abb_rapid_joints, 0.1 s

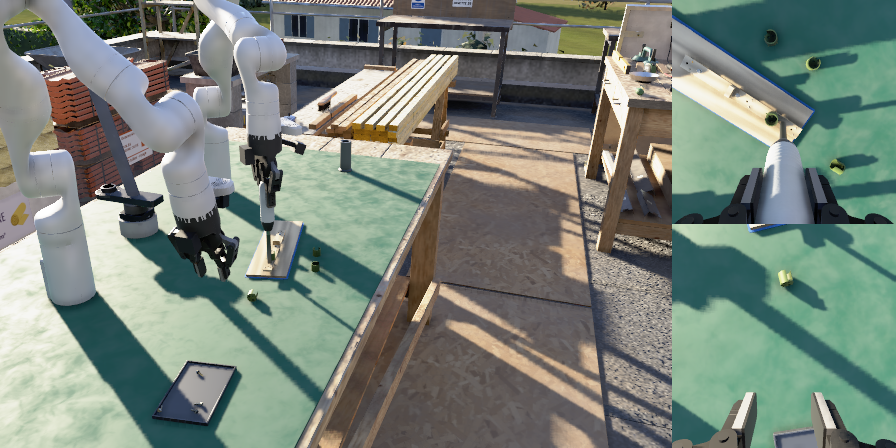R joints -50 31 -46 108 9 52 92, 440 -372 161, 0 26 -97, 100 0 0, 41. L joints 54 38 10 72 -6 70 -92, 428 -88 199, 1 0 -100, 74 -68 0, 32. Camera 958 -1223 702, -28 86 -42, 95 31 1
T_ROB_R: MoveAbsJ [-49.8,31.4,-45.8,107.8,8.9,51.7,92.3], vmax, fine, tool0;
T_ROB_R: g_MoveTo 40.7;
T_ROB_L: MoveAbsJ [53.9,38.3,9.7,72.2,-6.0,69.8,-91.7], vmax, fine, tool0;
T_ROB_L: g_MoveTo 31.8;

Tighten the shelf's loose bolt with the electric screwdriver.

T_ROB_L: MoveAbsJ [53.9,38.2,9.6,72.4,-6.0,69.7,-91.5], vmax, fine, tool0;
T_ROB_L: g_MoveTo 0.0;
